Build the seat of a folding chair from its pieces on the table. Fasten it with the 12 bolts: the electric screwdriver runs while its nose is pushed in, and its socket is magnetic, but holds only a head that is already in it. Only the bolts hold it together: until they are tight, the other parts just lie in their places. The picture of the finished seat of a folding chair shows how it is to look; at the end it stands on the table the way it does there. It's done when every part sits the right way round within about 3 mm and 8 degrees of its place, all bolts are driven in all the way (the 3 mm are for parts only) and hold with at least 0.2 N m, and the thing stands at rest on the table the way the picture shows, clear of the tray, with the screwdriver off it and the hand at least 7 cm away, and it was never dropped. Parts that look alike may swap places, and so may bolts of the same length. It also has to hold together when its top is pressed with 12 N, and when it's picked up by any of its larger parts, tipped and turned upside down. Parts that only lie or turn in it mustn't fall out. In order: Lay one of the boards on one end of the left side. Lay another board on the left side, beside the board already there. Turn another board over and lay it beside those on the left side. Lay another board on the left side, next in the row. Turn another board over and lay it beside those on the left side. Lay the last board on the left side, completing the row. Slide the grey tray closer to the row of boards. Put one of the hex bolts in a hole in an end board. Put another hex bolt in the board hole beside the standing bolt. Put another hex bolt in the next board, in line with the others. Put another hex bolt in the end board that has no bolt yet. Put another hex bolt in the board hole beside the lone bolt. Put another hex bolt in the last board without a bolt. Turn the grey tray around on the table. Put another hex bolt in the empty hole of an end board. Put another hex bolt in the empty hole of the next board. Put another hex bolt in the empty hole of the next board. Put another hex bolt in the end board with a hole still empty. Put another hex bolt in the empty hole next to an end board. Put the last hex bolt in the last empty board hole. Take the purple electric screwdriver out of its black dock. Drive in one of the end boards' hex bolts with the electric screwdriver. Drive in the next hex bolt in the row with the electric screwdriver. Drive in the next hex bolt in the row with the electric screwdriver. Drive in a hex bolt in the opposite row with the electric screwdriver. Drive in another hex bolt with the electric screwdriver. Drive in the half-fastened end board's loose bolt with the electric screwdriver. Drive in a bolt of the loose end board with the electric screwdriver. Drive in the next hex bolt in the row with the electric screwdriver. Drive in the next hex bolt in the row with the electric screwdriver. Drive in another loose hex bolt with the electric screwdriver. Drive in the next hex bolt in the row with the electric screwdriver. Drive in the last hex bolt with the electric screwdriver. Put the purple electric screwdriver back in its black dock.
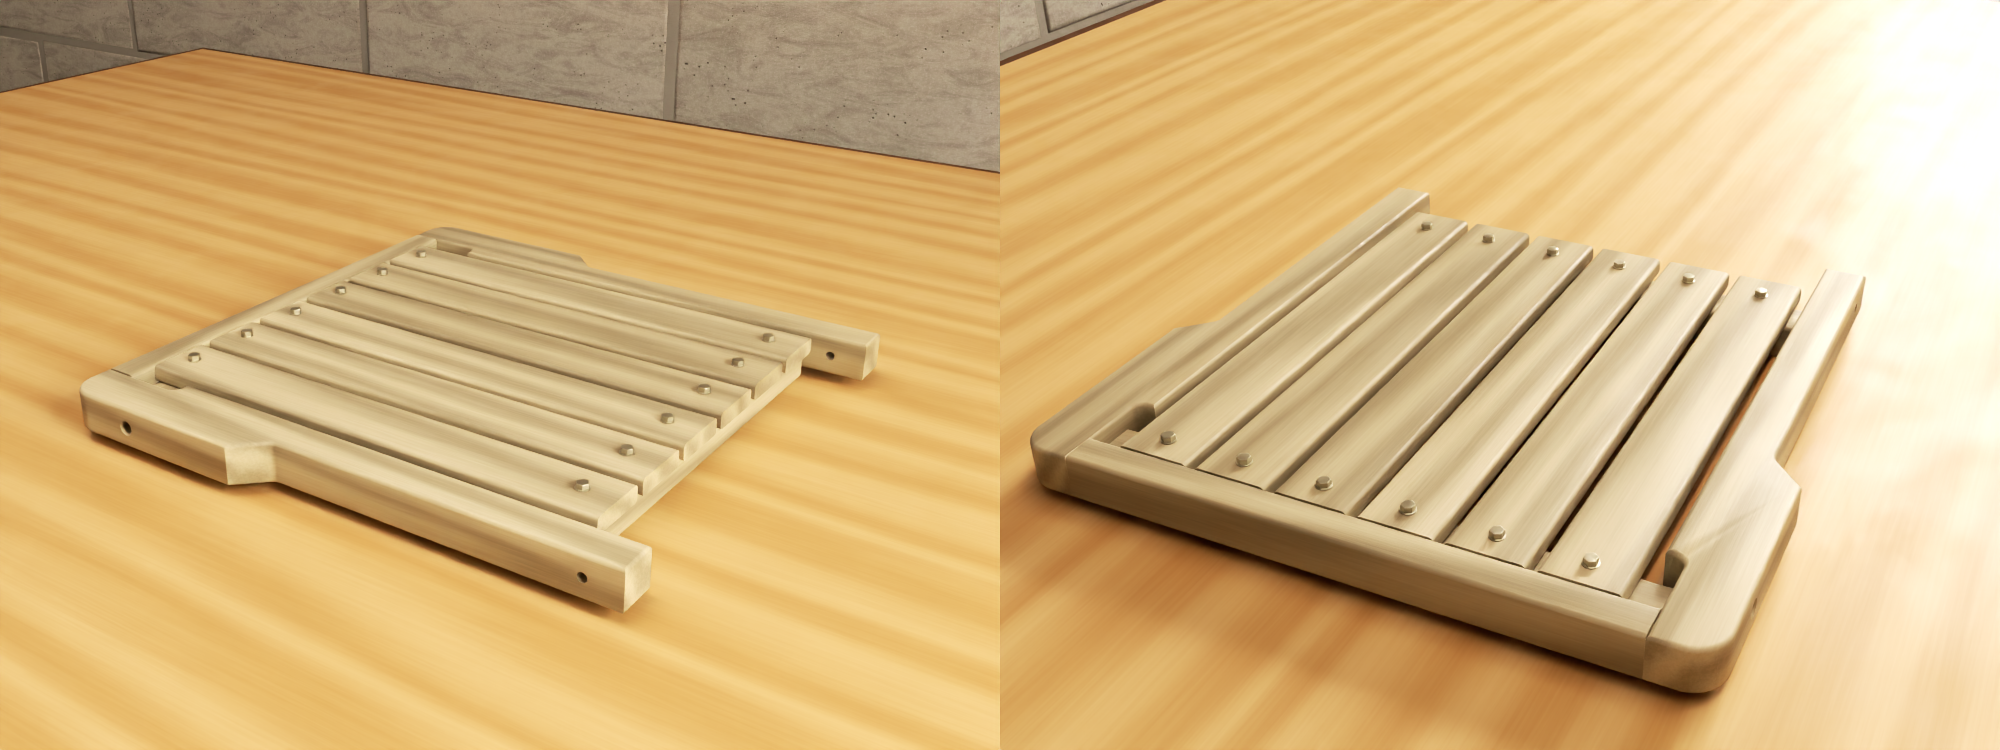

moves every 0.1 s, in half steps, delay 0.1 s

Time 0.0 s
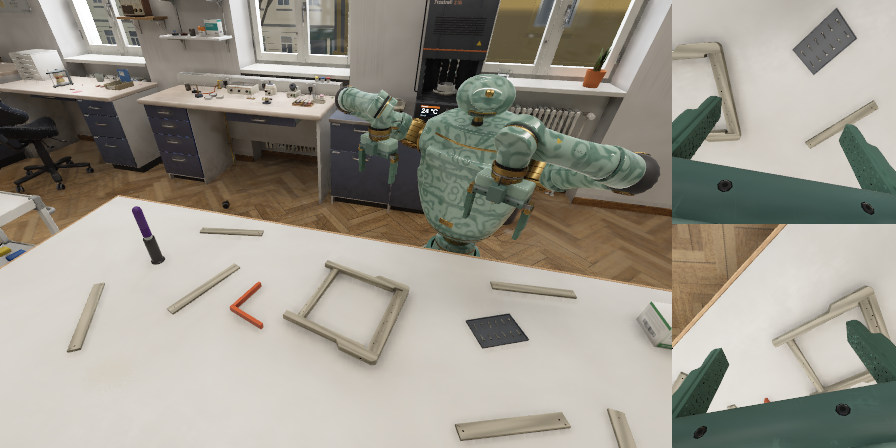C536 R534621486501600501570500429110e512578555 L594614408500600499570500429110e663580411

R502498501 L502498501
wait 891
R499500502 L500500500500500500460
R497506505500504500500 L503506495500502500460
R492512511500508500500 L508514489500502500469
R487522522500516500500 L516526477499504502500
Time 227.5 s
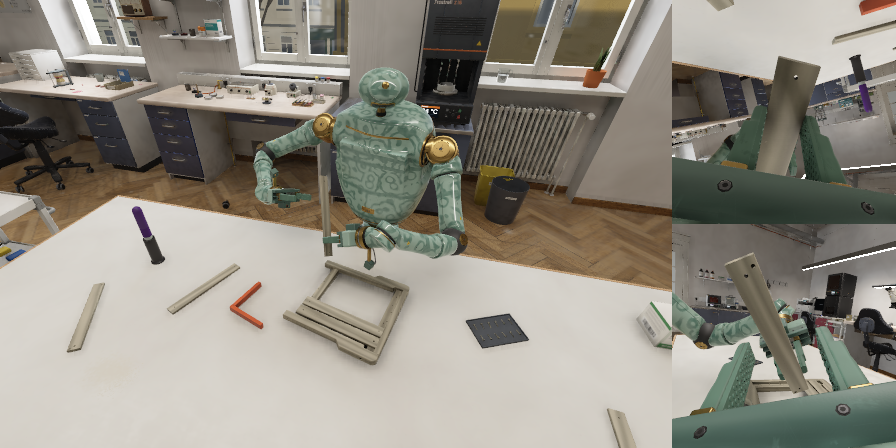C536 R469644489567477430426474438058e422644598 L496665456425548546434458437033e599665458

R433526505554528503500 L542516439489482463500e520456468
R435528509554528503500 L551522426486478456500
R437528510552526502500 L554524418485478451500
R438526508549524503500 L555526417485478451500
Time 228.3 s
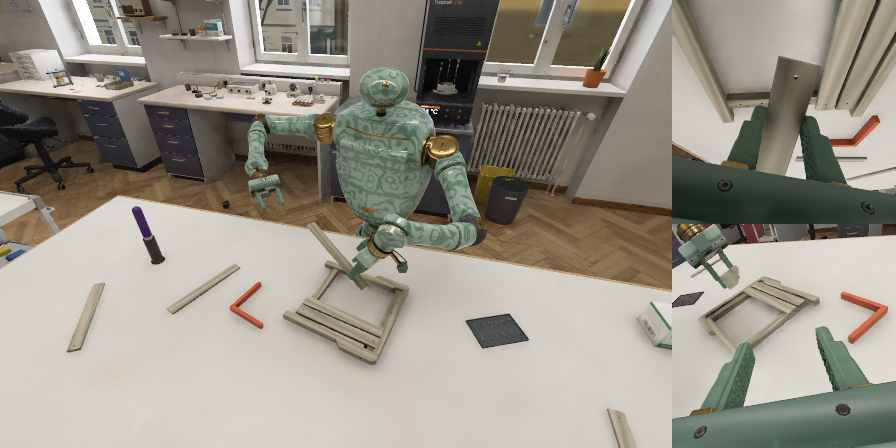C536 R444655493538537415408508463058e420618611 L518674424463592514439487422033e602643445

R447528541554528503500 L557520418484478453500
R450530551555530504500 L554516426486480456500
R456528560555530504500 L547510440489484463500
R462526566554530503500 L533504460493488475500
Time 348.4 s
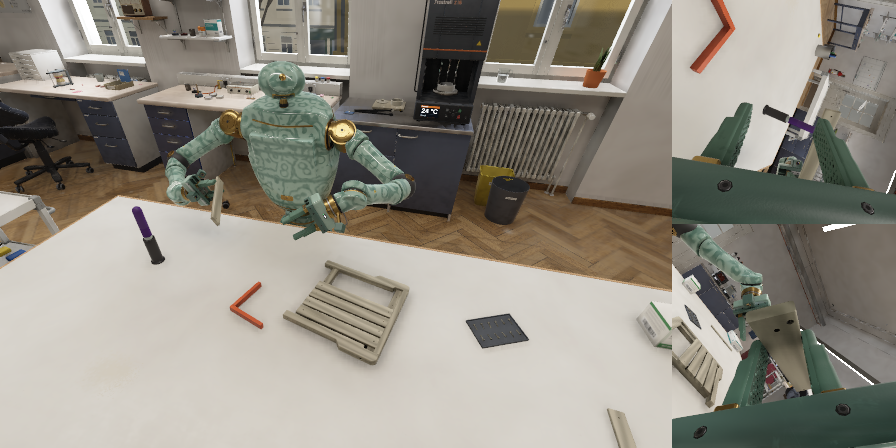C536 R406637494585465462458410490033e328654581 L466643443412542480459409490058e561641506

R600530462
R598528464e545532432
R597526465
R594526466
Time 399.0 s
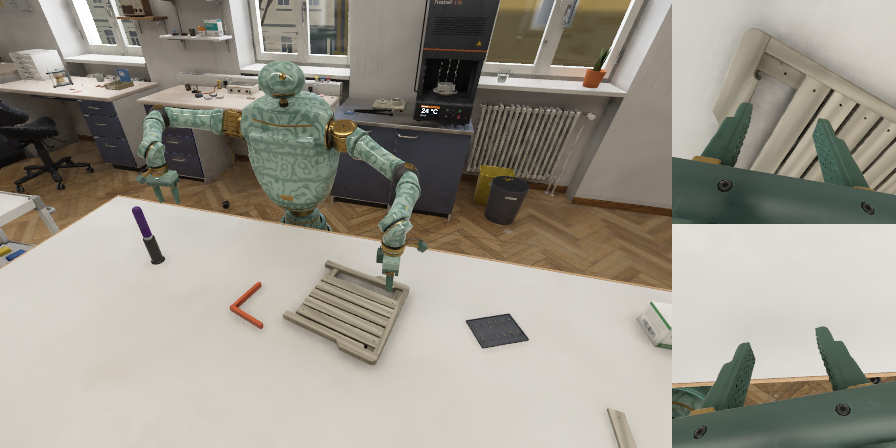C536 R335671527501600499401501512058e316607597 L548684432503600499494499400057e563628503

L555500533499438502500
L558502533500436500500
L559500534502436501500
L558500536500438503500
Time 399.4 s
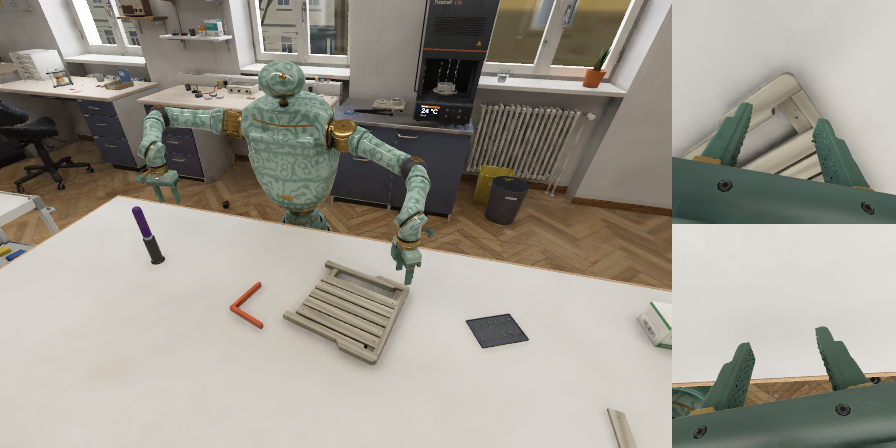C536 R335671527501600499401501512058e316607597 L559685439502600500535499406057e571625510

L558498536499438502500
L558498536500438500500
L559498534500436500500
L560498532500436500500
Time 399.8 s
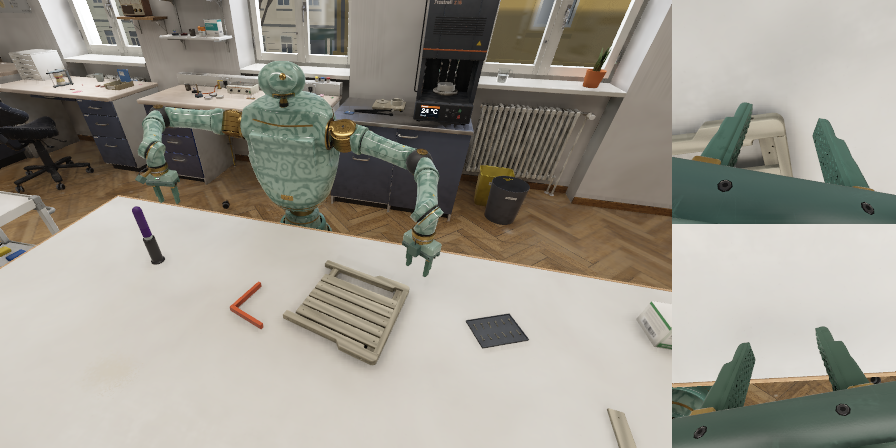C536 R335671527501600499401501512058e316607597 L572685446502600500574499433057e577621518

L558500533500438500500
L556500534499438502500
L558500536499438502500
L558498536500438500500
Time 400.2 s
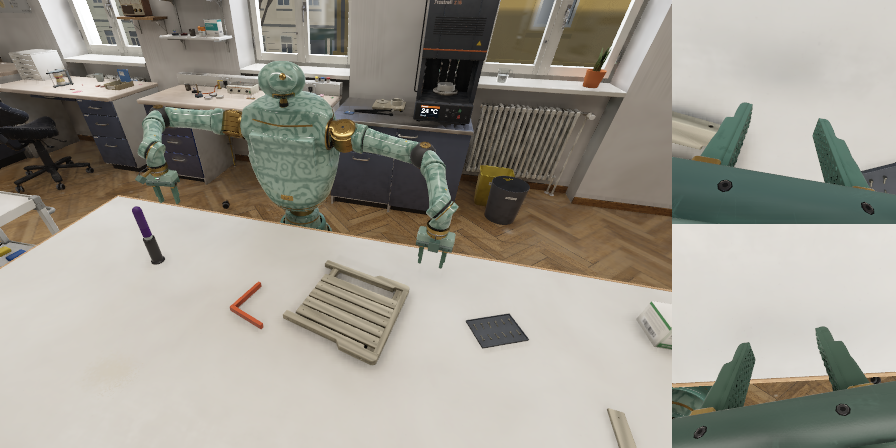C536 R335671527501600499401501512058e316607597 L584685454501600500597499474057e581617525

L556498534500438500500
L555498533500438500500
L553498532499438502500
L550500530499442502500
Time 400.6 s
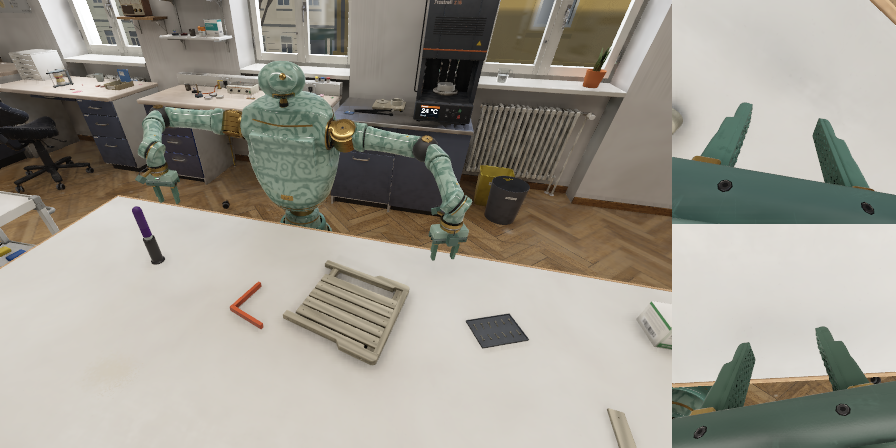C536 R335671527501600499401501512058e316607597 L596685461500600500598500521057e583614530

L545498526500452500500
L537498521500462500500
L524498514500474500500
L514500508500484500500
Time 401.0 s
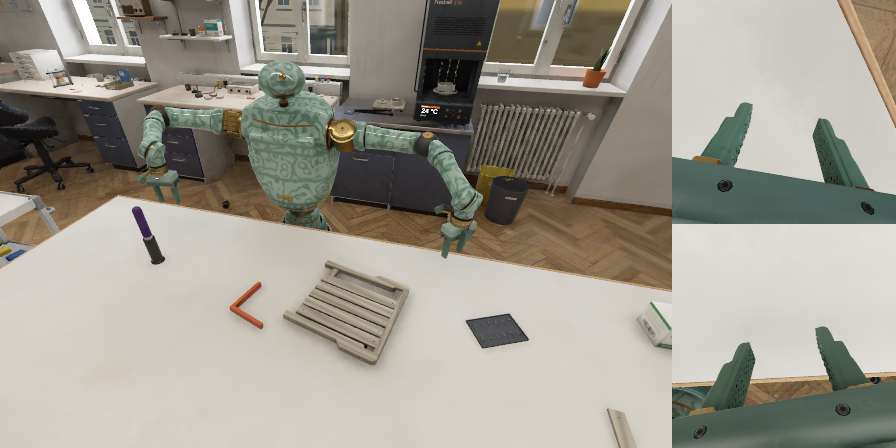C536 R335671527501600499401501512058e316607597 L604685466500600500587500549057e584612533

hold
hold
hold
hold
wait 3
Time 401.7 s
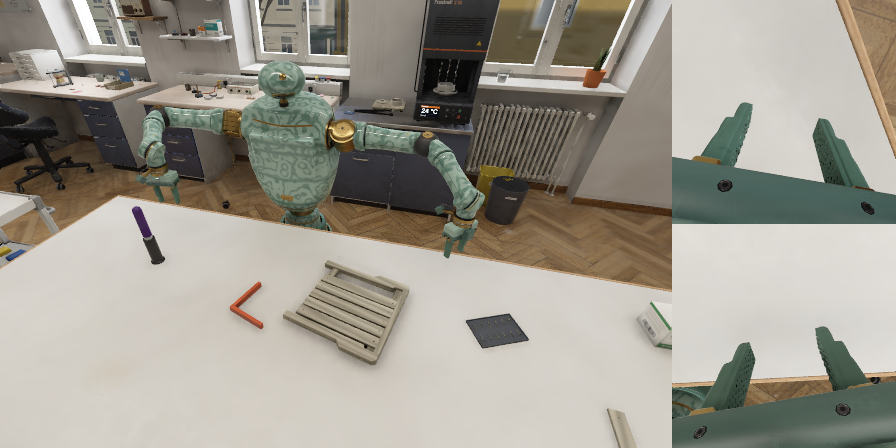C536 R335671527501600499401501512058e316607597 L604685466500600500586500551057e584612533

B499501499
B498503498
B498506497
B497509495
B495511494
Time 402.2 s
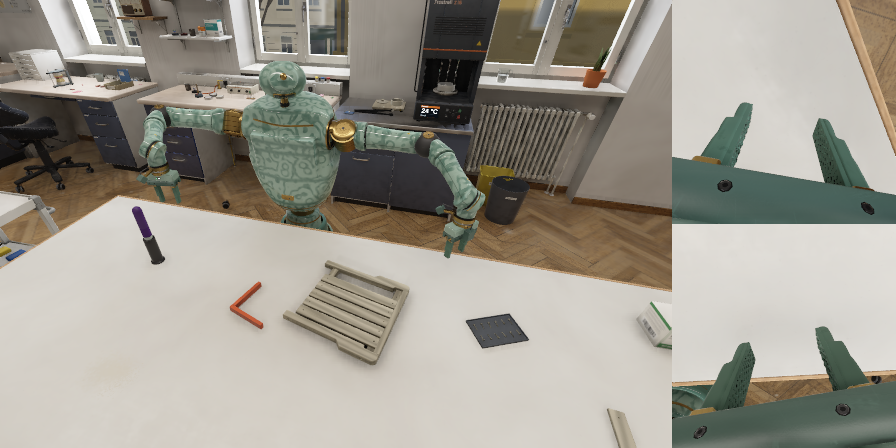C536 R337671529501600499401501513058e319607598 L606685465500600500586500550057e586612532

B493513492
L500498503 B492516491
B492518490
B491520488
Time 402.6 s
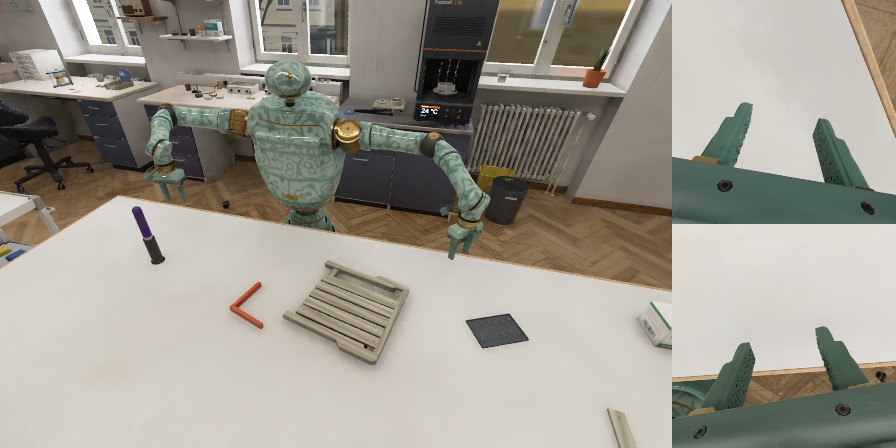C536 R342671533501600499401501515058e326607603 L609685463500600500587500549057e591612530

B490523487
B489526486
B488527485
B486529483
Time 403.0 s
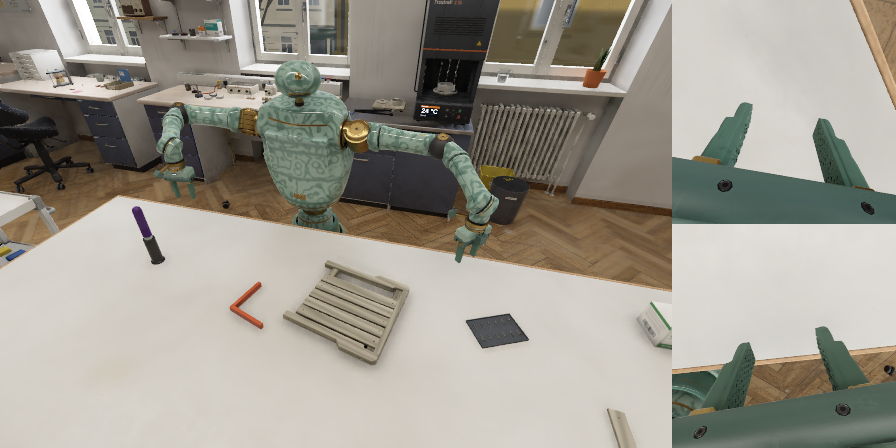C536 R352671539500600499402501520058e338607610 L615685457500600500590500544057e600612526

B485531482
B485533481
B485535480
B484538479
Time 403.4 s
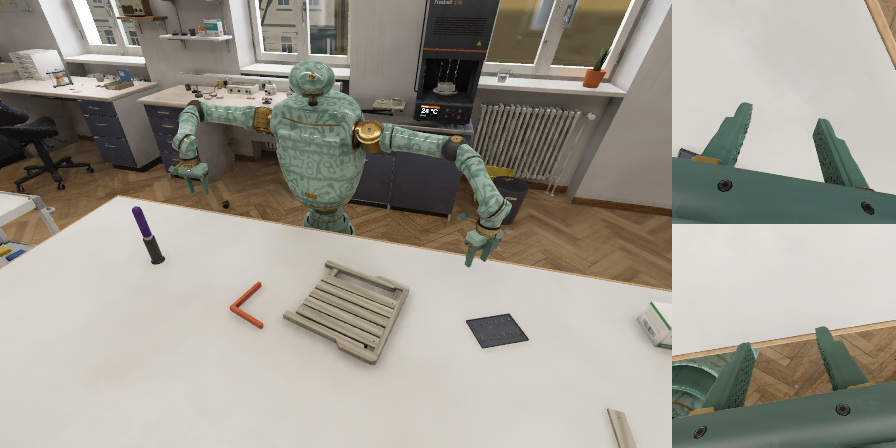C536 R362671547500600499403501525058e354607619 L621685452500600500592500540057e611612520

B483539478
B482540477
B481542476
B481543476
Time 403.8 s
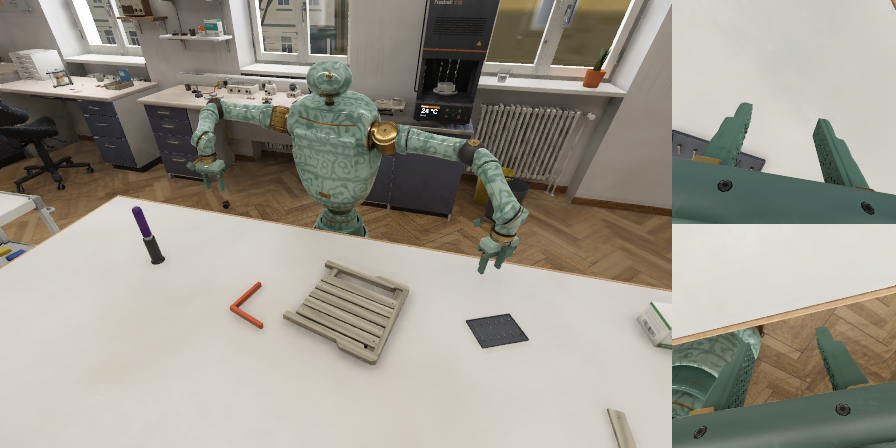C536 R379671556500600499405501532058e375607628 L630685442500600500594500533057e624612511

B481544475
B480545474
B479547474
B479548473
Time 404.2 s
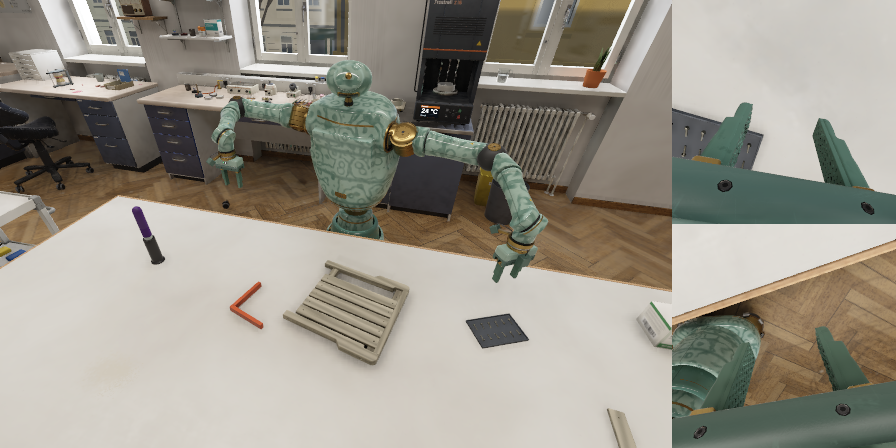C536 R395671564500600499408501538058e399607636 L638685433500600500596500526057e638612501

B479548472
B479548472
B478549472
B478550472
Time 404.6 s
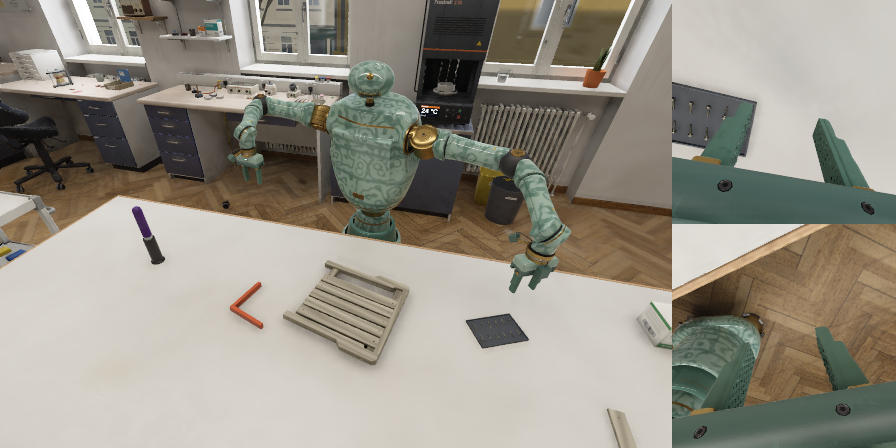C536 R415671571500600499411501546058e425607644 L646685421500600500598500518057e652612489

B478550472
B478550472
B478550472
B478550472
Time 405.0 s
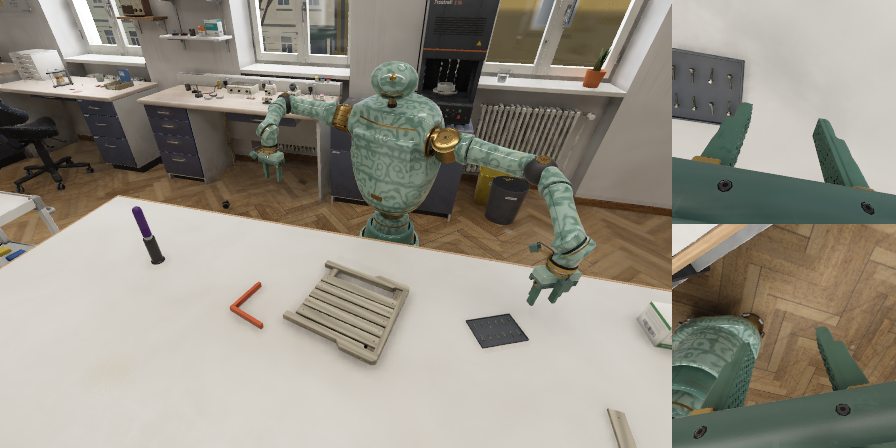C536 R437671578500600499415501553058e452607649 L654685408500600500600500510057e666612475

B478550472
B479550472
B479549472
B479548472
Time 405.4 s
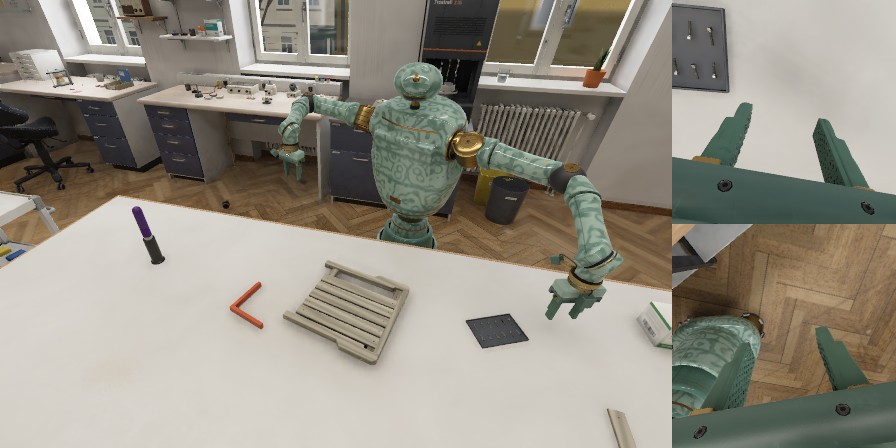C536 R459671582500600499420501560058e480607652 L661685394500600500600500502057e678612461

B479547473
B479547474
B480546474
B481544475
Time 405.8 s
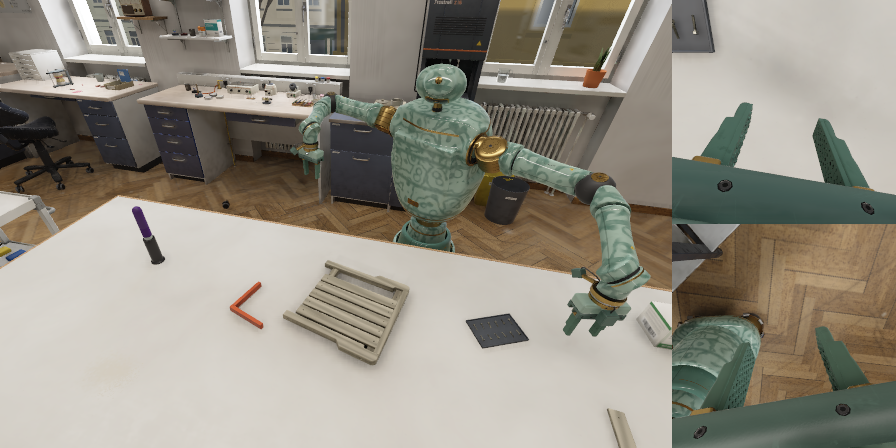C536 R479671584500600499425501567058e506607652 L666685381500600500600500493057e689612446

B481543476
B481542476
B482540477
B483539478
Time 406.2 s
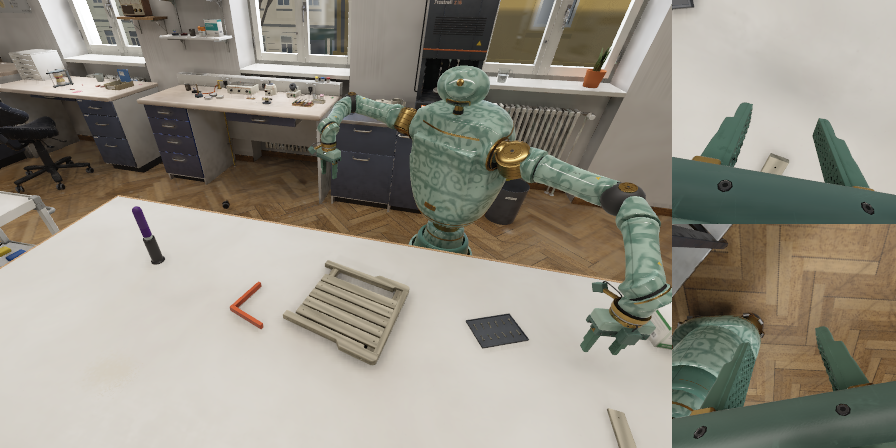C536 R499671585500600499430501572058e530607651 L670685369500600500599500486057e697612432

B483538479
B484535480
B485533481
B486532482
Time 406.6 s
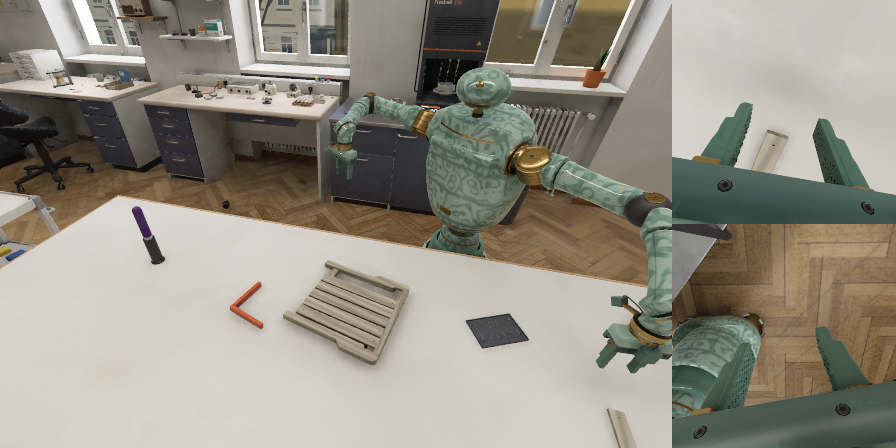C536 R515671584500600499435500576058e550607648 L672685358500600500598500480057e703612420

B487530483
B488528484
B488525485
B489523487
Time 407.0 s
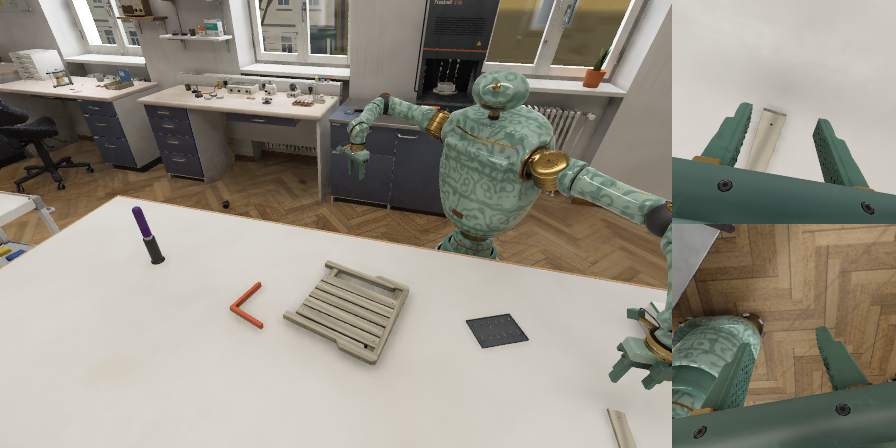C536 R529671583500600499439501580058e565607645 L674685348500600500597500475057e707612410

B491521488
B492519489
B492516491
B493514493
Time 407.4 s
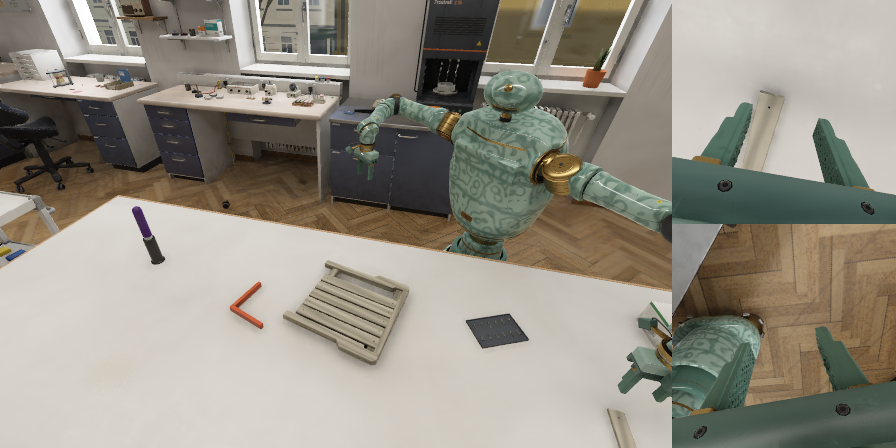C536 R537671582500600499442501581058e576607643 L674685343500600500596500472057e710612403

B495511494
B496509495
B497506496
B498504497
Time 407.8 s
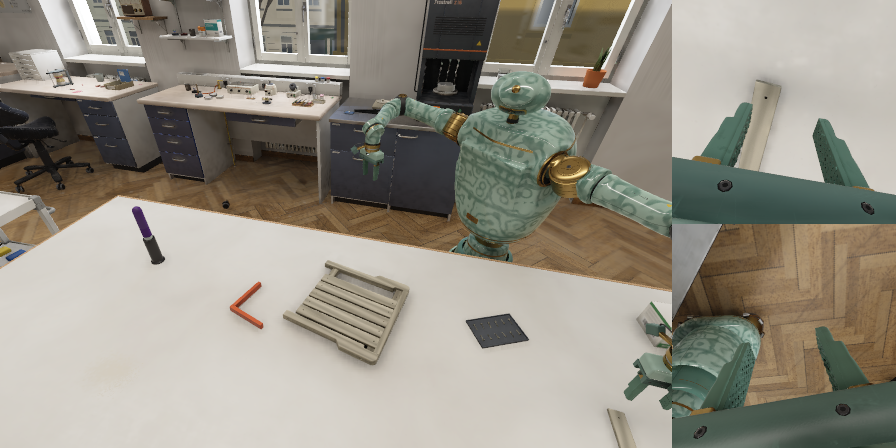C536 R541671581500600499443501582058e581607642 L675685340500600500595500470057e711612399

hold
hold
hold
hold
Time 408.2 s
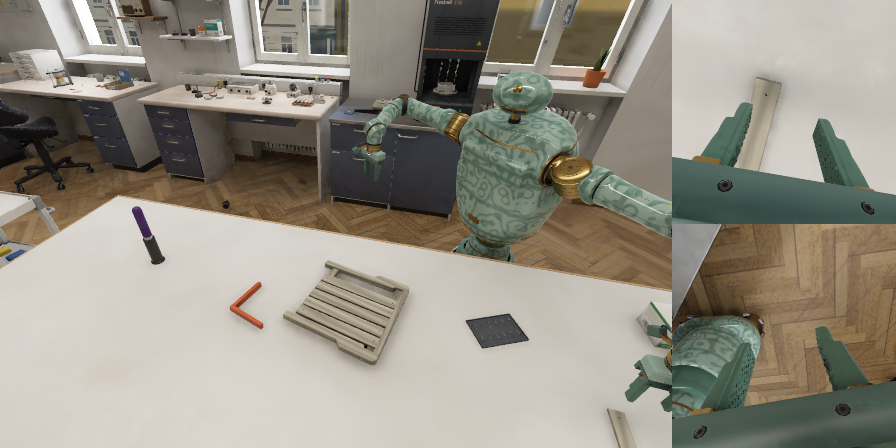C536 R542671581500600499443501582058e581607642 L675685339500600500595500470057e711612399

hold
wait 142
L498502499
L496508495
L491520489497502500500
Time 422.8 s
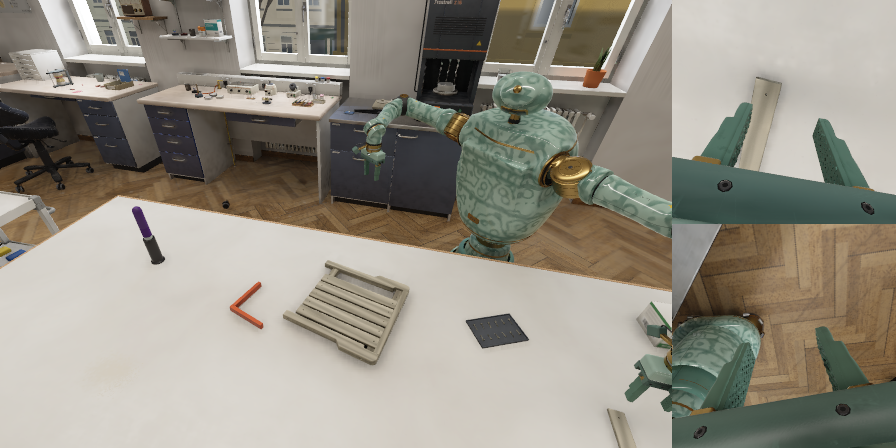C536 R542671581500600499443501582058e581607642 L674685339500600500595500470057e711613399

L484530481
L476538476497502500500
L471544472497502500500
L472548473497502500500
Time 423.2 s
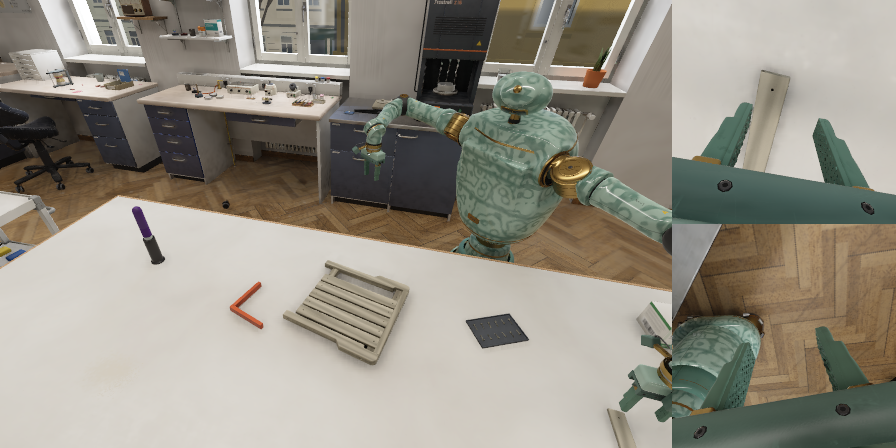C536 R542671581500600499443501582058e581607642 L670692335500600499595500468057e703620396

L476548478496502502500
L483540483
L491528489497502500500
L495518494
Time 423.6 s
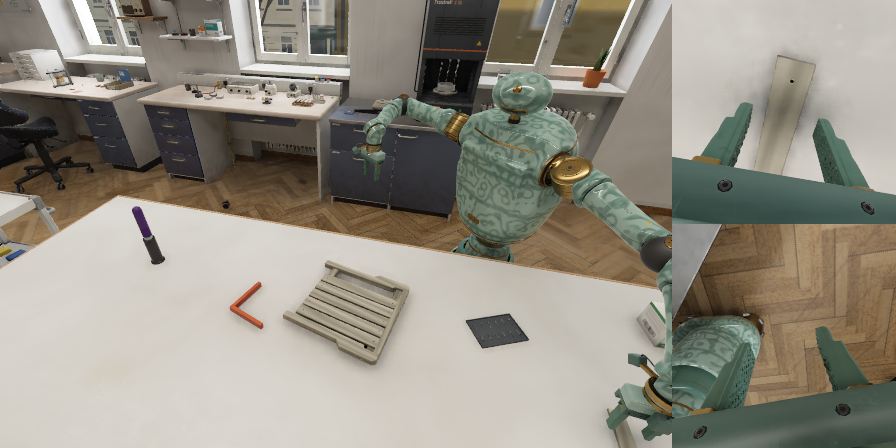C536 R542671581500600499443501582058e581607642 L665702330499600498594500467057e694626395

L499510494
L502504497498500499500
hold
hold
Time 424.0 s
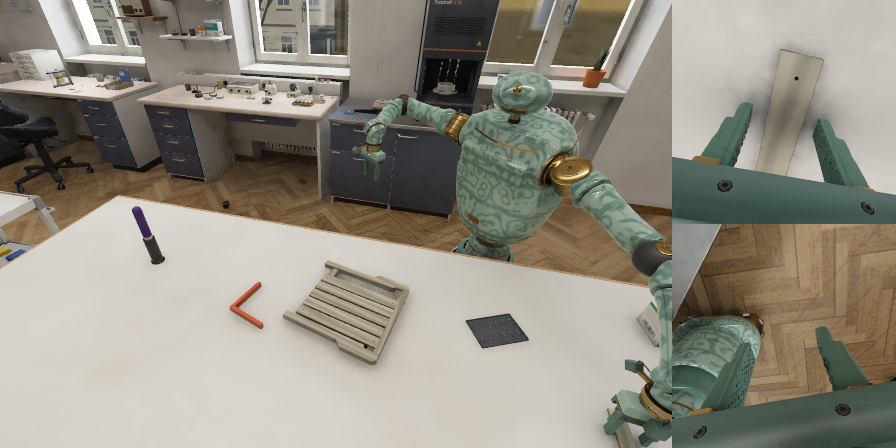C536 R542671581500600499443501582058e581607642 L665704330499600497594500467057e693628395

hold
hold
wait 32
L500500500500500500460
L500500500500500500460
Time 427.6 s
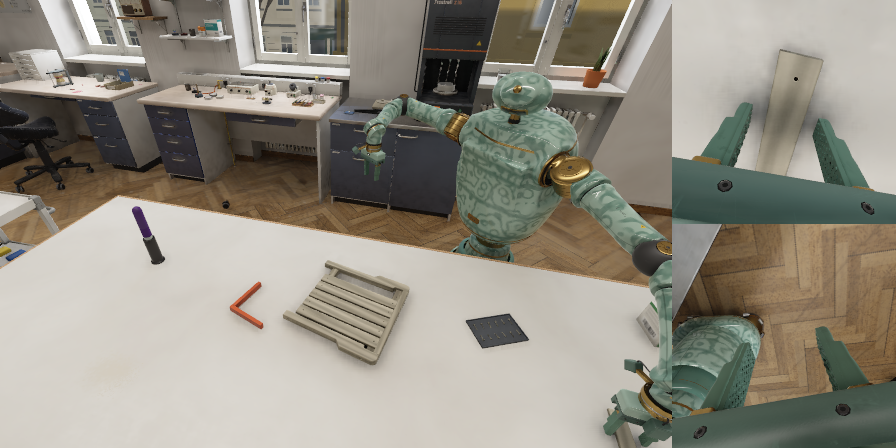C536 R542671581500600499443501582058e581607642 L665704330499600497594500467033e693628395

L500498500500500500463
hold
hold
L502490501
L502480501
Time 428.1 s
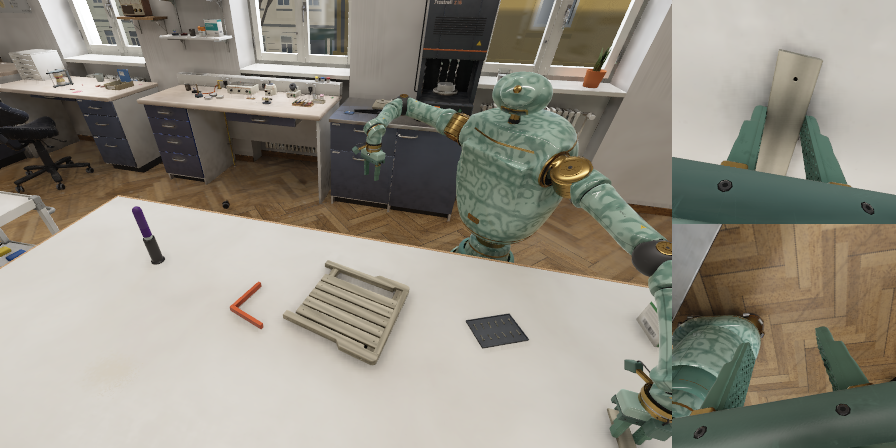C536 R542671581500600499443501582058e581607642 L665703330499600497594500467032e693627395

L499466504500504500500
L495456511500510500500
L485452521500520500500
L477456530500530500500
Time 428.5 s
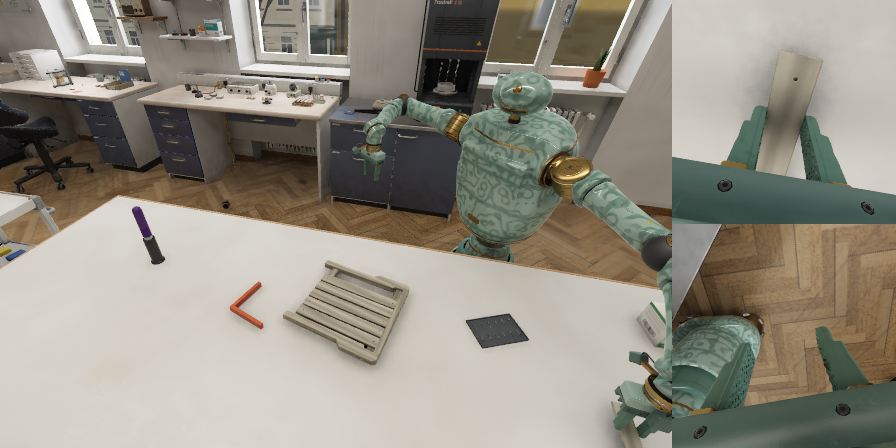C536 R542671581500600499443501582058e581607642 L664695332499600496591499459032e698622395

L470468540503542500500
L466480549503554500500
L462490554501560498500
L458492556501562498500
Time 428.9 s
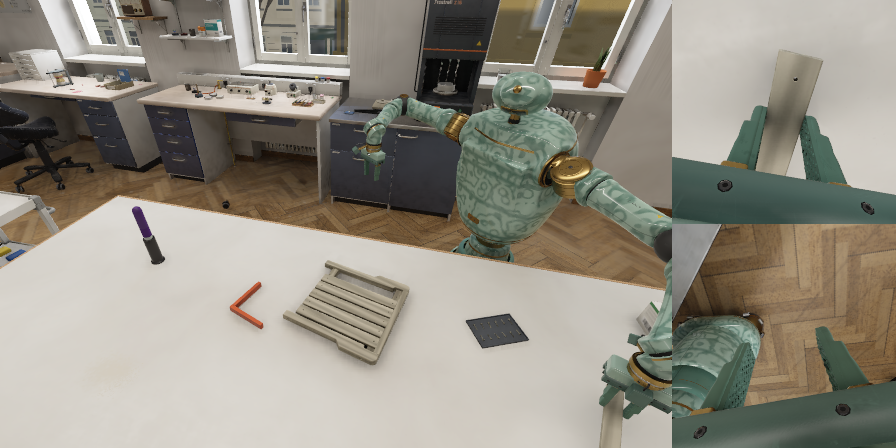C536 R542671581500600499443501582058e581607642 L657690341499600497570499429032e703618396

L455492554503564500500
L453492553503566500500
L457494555501564498500
L459494559501564498500
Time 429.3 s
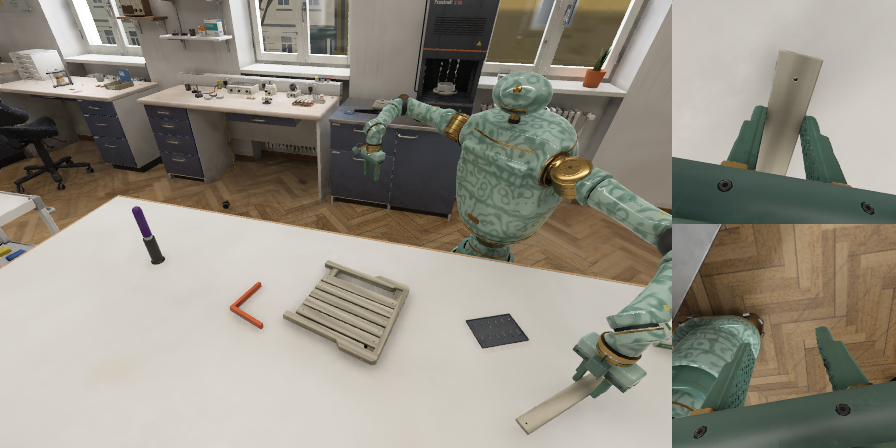C536 R542671581500600499443501582058e581607642 L647689353499600498529499404032e704618396

L459494559502562501500
L457492558502562501500
L456494557501564498500
L454496556501564498500
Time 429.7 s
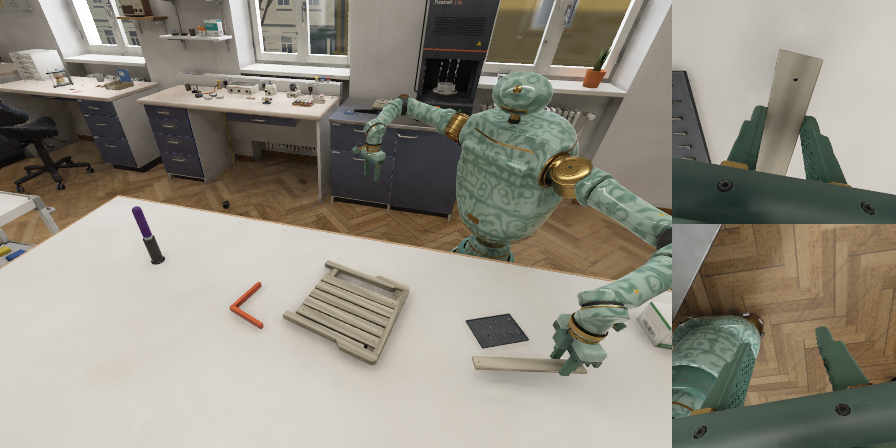C536 R542671581500600499443501582058e581607642 L636687367500600499476499403032e702619396

L454498556501562498500
L454496556500562500500
L450494555500564500500e470512494
L447494556502564501500
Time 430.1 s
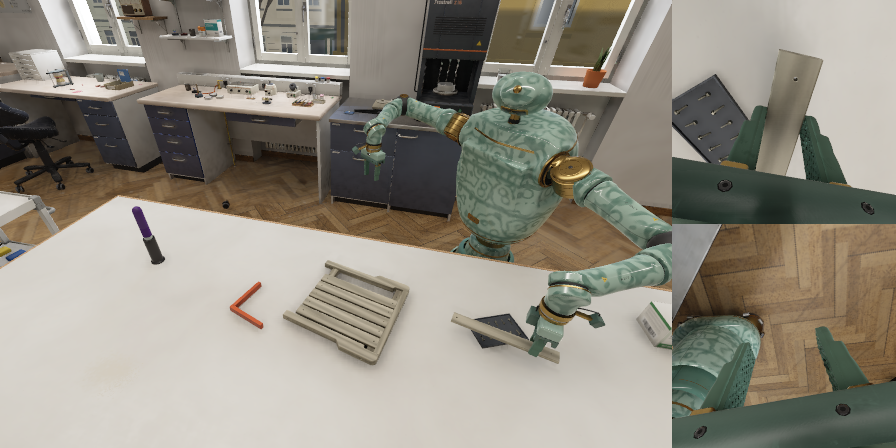C536 R542671581500600499443501582058e581607642 L627687377500600499438500421032e697622395

L447494556502562501500
L452494555500562500500
L453494553500564500500
L450494555502564501500
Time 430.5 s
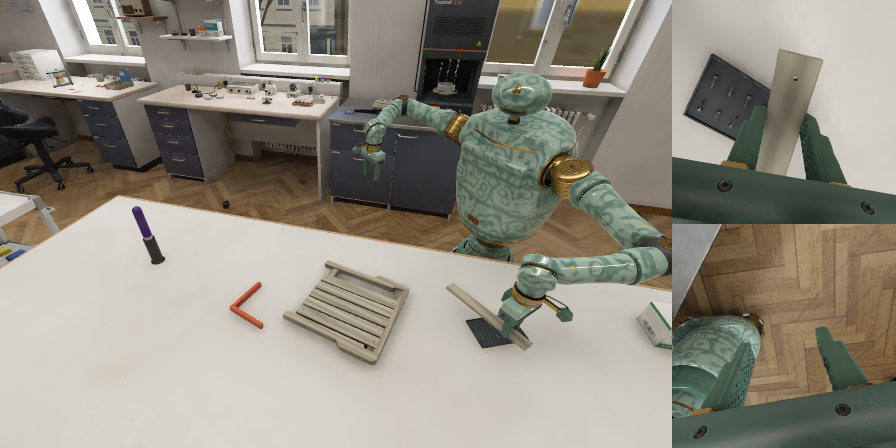C536 R542671581500600499443501582058e581608642 L616686389500600500409500459032e688626394

L447494556502562501500
L447492556500562500500
L450492555500564500500
L450492555499564502500
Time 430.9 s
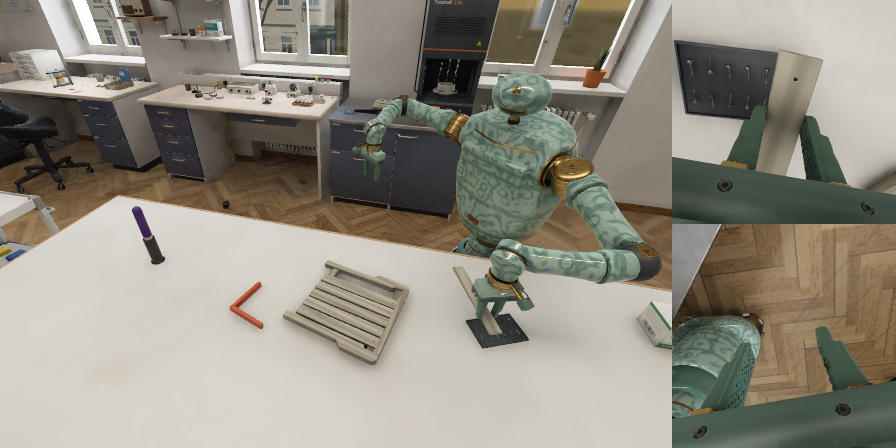C536 R542671581500600499443501582058e581608642 L604684400500600500400500506032e676631395

L448496554500562503500
L447498551502562501500
L447496551500564500500
L446492553500564500500
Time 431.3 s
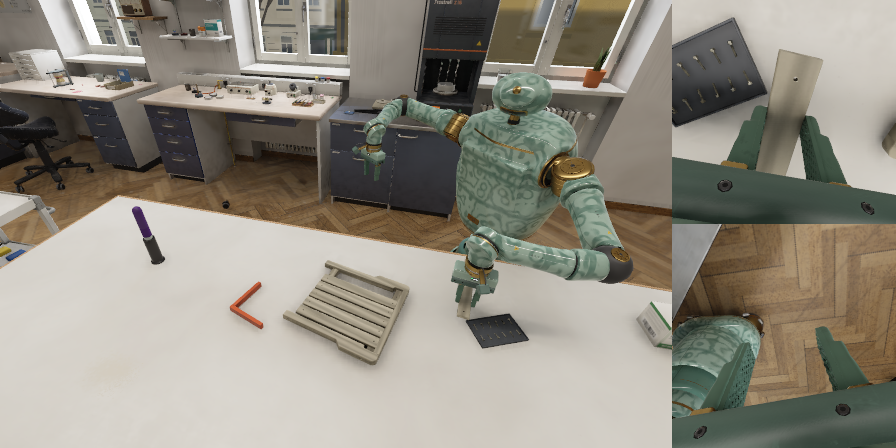C536 R542671581500600499443501582058e581608642 L592684412500600500414500551032e664635397

L446488553500562500500
L449486552500562500500
L449488552500564503500
L448492554500564503500
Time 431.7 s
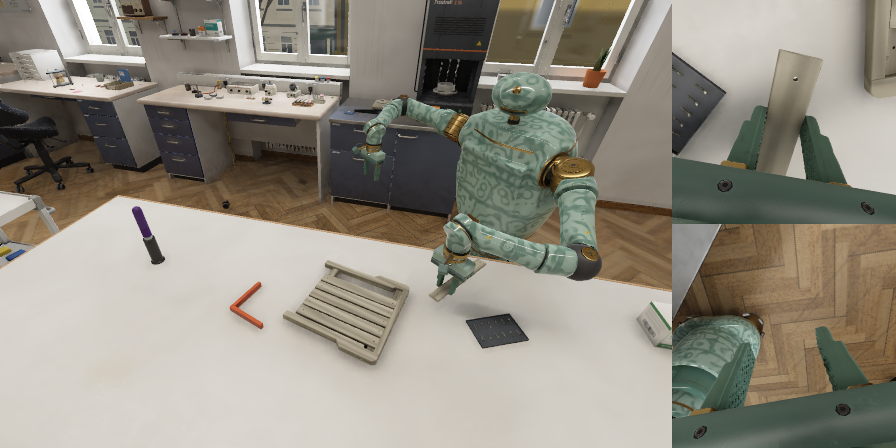C536 R542671581500600499443501582058e581608642 L581681424500600500448500585032e650637403

L447494551500562500500
L447494551500562500500
L447494551499564502500
L446492553499564502500
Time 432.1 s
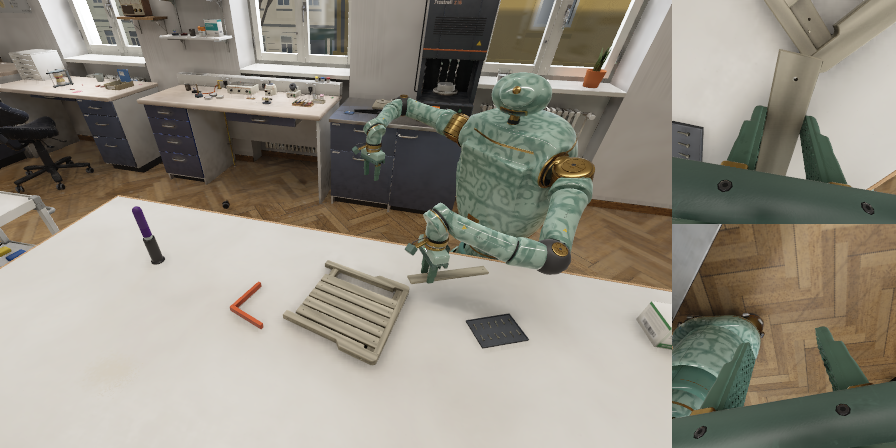C536 R542671581500600499443501582058e581608642 L569680435500600500493500600032e637639411

L446492553502562501500
L447494551502560501500
L453494543499554502500
L462494537499544502500
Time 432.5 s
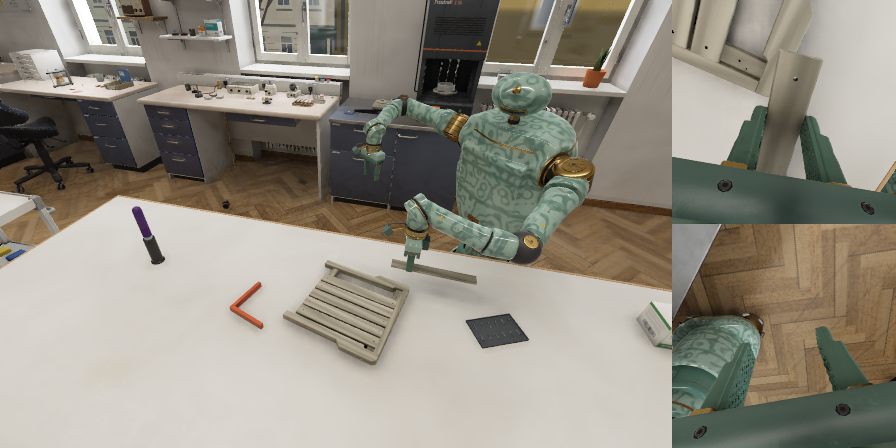C536 R542671581500600499443501582058e581608642 L558679446500600500537500593032e625640422

L475494526500530503500
L486496517499520502500
L494498508500510500500
hold
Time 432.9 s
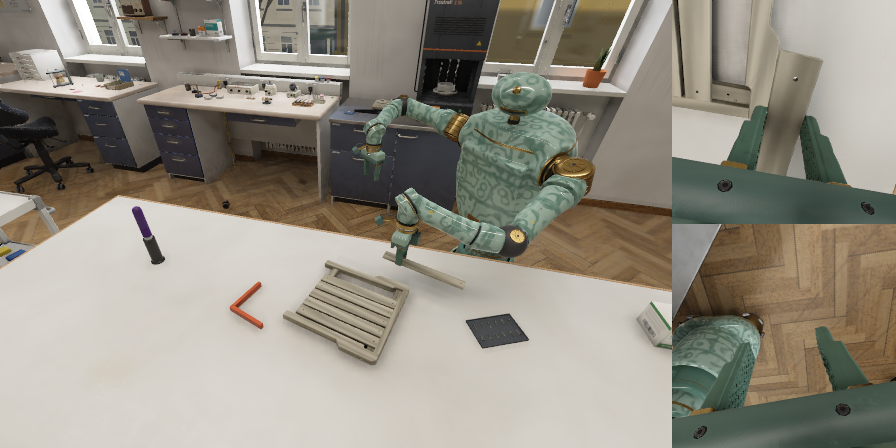C536 R542671581500600499443501582058e581608642 L554678450500600500552500585032e621640427

hold
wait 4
B501499500
B503498501
B505496501
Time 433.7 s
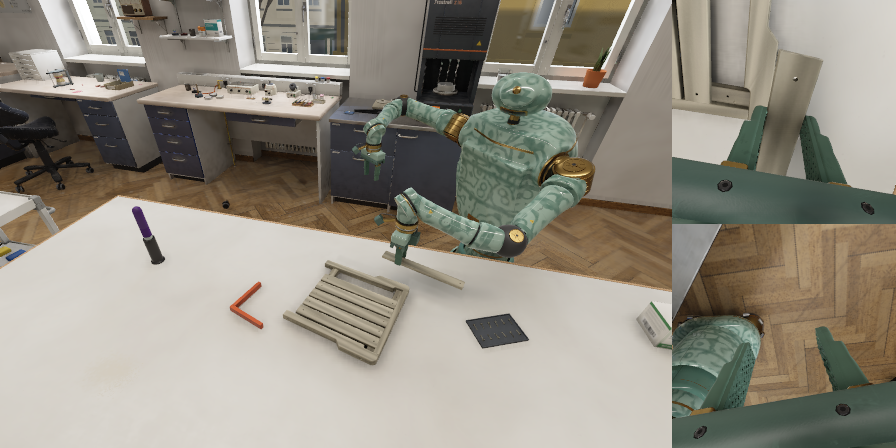C536 R542671581500600499443501582058e581608642 L554678450500600500552500585032e621640427

B508493501
B511491502
B514489503
B516487503
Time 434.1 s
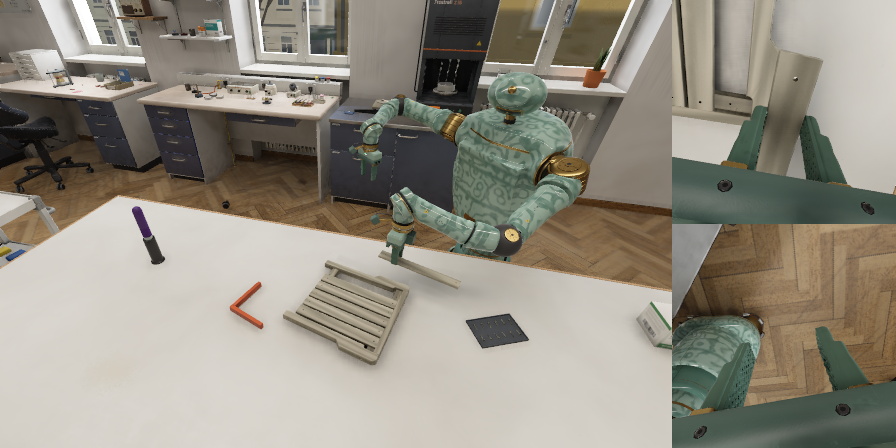C536 R536671582500600499443501582058e574608643 L549678451500600500551500586032e616640428

B519485503
B521484504
B522482504
B523481504
